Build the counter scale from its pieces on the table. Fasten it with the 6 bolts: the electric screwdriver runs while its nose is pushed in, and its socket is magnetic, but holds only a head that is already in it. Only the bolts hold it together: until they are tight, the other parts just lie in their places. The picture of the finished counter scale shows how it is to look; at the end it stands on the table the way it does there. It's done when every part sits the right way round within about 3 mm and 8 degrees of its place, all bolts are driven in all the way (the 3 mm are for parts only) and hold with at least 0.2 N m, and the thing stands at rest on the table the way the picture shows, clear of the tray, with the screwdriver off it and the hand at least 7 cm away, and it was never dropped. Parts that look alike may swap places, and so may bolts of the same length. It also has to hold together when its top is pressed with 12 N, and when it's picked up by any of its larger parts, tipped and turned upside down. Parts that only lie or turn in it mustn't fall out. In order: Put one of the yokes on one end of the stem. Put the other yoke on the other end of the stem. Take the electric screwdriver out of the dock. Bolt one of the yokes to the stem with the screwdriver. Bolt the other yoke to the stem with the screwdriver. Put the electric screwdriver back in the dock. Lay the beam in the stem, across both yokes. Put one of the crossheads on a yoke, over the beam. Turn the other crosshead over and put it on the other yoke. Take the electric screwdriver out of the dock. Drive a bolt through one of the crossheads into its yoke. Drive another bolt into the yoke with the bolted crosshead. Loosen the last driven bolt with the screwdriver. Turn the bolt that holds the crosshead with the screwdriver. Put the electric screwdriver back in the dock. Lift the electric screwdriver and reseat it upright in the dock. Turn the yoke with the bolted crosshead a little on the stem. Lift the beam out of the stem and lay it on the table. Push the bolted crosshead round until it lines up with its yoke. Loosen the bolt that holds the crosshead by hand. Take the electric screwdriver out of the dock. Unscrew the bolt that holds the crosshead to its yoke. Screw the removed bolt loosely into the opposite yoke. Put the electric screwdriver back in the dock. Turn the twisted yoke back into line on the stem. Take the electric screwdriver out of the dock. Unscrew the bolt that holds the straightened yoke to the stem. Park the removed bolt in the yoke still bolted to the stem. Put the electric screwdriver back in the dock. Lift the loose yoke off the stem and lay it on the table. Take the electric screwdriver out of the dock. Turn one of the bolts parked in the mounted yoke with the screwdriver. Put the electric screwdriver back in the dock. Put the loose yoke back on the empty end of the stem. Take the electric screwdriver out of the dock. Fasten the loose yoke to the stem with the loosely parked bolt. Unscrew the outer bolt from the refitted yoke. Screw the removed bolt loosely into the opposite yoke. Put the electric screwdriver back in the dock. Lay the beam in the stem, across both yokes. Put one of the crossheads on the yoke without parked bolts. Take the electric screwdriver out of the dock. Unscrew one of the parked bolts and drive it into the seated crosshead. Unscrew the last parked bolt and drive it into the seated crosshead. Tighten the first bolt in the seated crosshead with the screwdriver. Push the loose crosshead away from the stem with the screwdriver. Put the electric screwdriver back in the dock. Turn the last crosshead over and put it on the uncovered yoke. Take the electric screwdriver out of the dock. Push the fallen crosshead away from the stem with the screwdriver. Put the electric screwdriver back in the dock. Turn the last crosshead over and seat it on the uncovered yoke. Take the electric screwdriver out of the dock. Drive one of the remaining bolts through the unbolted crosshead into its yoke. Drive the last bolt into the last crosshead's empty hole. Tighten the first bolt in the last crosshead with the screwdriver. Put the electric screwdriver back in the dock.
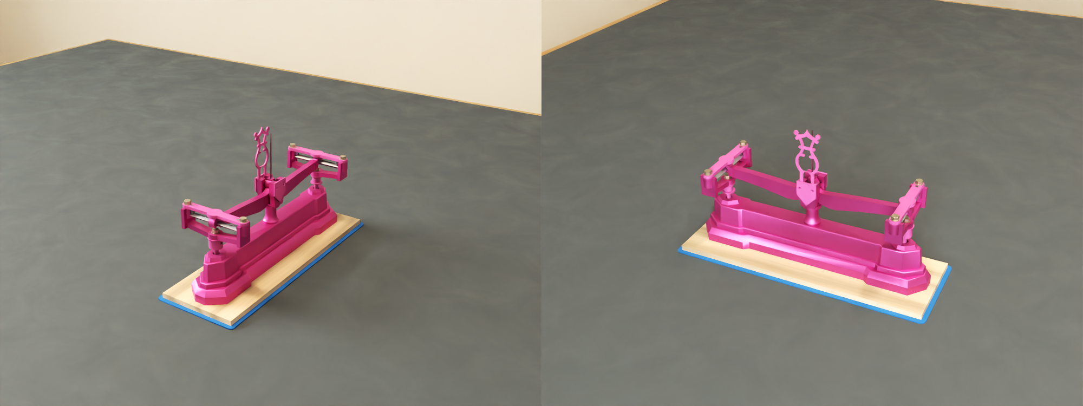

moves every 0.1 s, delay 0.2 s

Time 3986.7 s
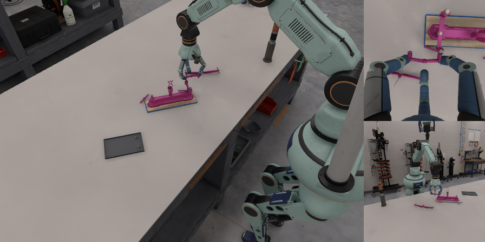C546 R506691502503600497402504518045t500459647i533522646m492505640e559580457

Rt499519495
Rt499519495
Rt499519495
Rt499519495
Rt499519495
Rt499519495
Rt499519495
Rt499519495
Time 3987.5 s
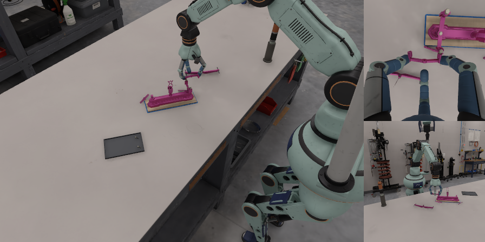C546 R506691502503600497402504518045t500459647i533522646m492505640e559580457

Rt499519495
Rt499519495
Rt499519495
Rt499519495
Rt499519495
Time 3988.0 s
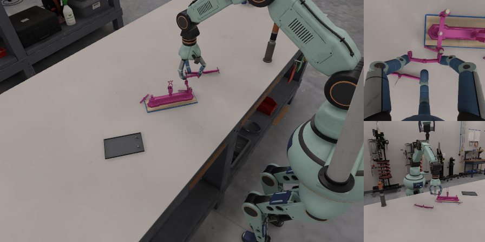C546 R506691502503600497402504518045t500459647i533522646m492505640e559580457

Rt499519495
Rt499519495
Rt499519495
Rt499519495
Rt499519495
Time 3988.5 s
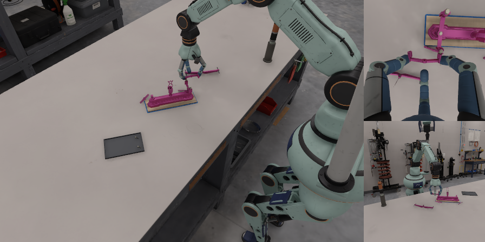C546 R506691502503600497402504518045t500459647i533522646m492505640e559580457

Rt499519495
Rt499519495
Rt499519495
Rt499519495
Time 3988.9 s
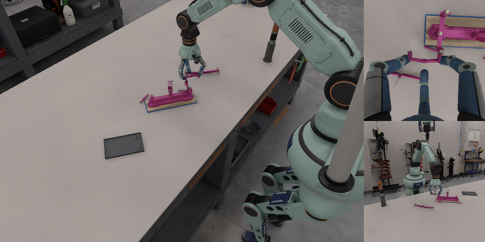C546 R506691502503600497402504518045t500459647i533522646m492505640e559580457

Rt499519495
Rt499519495
Rt499519495
Rt499519495
Rt499519495
Rt499519495
Rt499519495
Rt499519495
Rt499519495
Rt499519495
Rt499519495
Rt499519495
Rt499519495
Rt499519495
Rt499519495
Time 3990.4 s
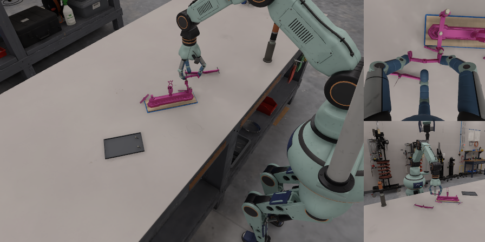C546 R506691502504600497402504518044t500459647i534522646m492505640e559580457

Rt499519495
Rt499519495
Rt499519495
Rt499519495
Rt499519495
Rt499519495
Rt499519495
Rt499519495
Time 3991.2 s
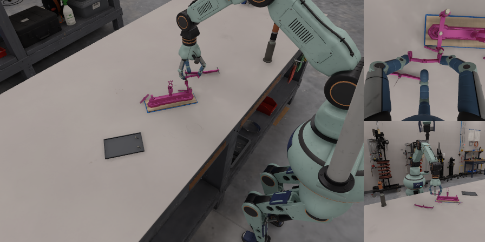C546 R506691502504600497402504518044t500459646i534522646m492505640e559580457

Rt499519495
Rt499519495
R500501499t499519495
R500501499500500501500t499519495
R500501499499500503500t499519495
R501501499499499503500t499519495
